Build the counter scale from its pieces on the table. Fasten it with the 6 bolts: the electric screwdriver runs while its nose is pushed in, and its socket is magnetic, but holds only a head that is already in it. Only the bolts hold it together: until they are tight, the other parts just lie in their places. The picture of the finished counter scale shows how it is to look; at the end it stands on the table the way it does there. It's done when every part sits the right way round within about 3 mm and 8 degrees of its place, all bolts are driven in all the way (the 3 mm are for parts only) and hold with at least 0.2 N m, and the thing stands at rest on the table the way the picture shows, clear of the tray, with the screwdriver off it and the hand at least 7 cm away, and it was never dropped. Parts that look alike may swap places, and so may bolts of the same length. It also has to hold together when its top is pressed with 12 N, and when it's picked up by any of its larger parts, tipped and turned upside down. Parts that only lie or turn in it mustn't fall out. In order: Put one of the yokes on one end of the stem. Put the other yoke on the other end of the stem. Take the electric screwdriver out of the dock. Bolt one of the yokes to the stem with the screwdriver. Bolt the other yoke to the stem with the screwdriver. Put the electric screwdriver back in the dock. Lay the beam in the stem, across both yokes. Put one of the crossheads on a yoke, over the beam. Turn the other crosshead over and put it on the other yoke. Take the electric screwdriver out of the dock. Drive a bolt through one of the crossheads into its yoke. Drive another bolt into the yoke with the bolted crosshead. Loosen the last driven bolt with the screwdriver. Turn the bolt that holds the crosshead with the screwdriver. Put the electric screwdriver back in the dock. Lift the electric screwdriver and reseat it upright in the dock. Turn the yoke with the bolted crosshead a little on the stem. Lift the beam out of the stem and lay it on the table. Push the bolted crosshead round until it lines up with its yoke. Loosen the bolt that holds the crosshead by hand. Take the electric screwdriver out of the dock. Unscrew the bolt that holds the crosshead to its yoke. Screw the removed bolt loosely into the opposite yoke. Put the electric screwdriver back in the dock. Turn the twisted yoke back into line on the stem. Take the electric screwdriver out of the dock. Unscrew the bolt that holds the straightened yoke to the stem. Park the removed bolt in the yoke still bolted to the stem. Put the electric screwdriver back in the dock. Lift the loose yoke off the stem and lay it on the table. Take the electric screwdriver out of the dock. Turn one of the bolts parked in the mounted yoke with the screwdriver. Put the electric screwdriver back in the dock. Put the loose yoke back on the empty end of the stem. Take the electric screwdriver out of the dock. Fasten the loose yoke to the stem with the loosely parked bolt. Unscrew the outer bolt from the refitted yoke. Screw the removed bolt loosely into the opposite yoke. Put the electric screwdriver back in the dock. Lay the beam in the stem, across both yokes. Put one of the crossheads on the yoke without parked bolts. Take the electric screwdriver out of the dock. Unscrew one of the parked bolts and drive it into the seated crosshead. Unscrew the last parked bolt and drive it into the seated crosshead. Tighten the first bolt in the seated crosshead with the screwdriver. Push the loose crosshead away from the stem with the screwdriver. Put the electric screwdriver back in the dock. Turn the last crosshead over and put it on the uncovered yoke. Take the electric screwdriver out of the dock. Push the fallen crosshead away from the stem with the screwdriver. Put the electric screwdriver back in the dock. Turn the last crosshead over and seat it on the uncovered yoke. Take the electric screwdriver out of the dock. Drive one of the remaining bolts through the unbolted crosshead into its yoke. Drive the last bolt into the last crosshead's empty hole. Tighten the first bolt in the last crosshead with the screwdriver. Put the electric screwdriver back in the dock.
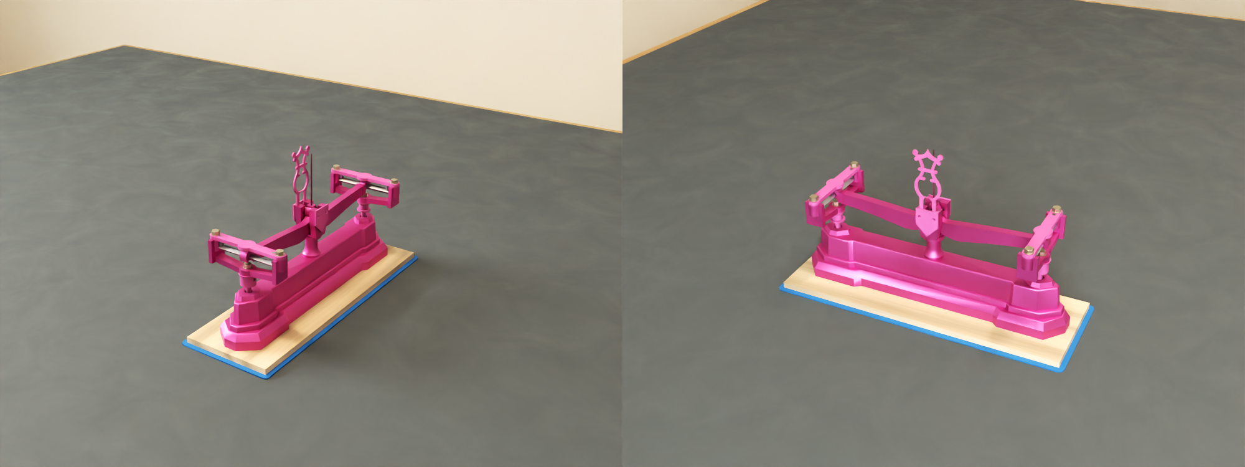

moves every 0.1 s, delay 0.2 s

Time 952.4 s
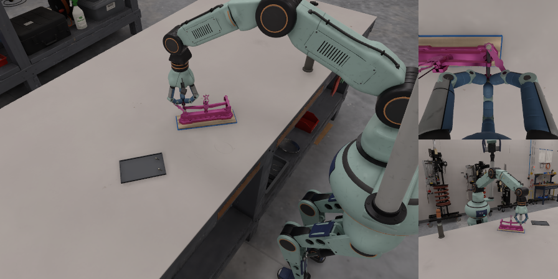C546 R472694479500600499406500534006t500488633i510506632m492504631e543593445

hold
hold
hold
Rt500501499i499499499
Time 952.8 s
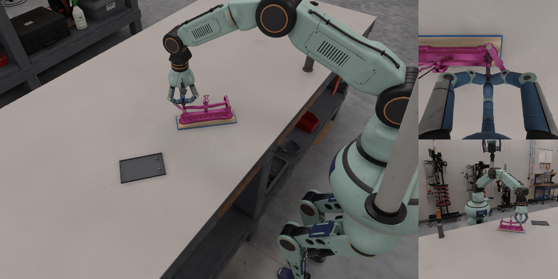C546 R472694479500600499406500534006t500488633i510506632m492504631e543593445

Rt500499500i501500500
Rm499501500
R500499500i501501500
Rm498501501
